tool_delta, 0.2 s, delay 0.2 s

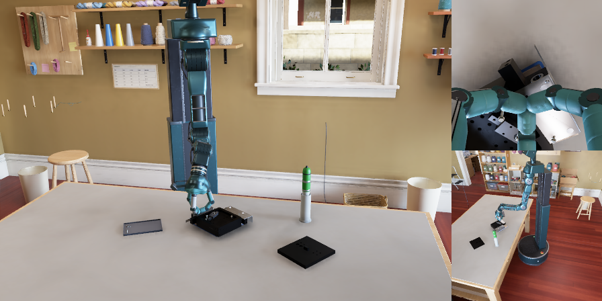R -124 736 1508, 0 100 0, 30 0 96, 1, tips 0 -9 136, 8 4 136, -7 4 136. Base. Camera 1548, -1 30 95, 100 3 0

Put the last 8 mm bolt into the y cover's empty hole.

R500500502500500500499t500501499i498499499m501499499 B500500500
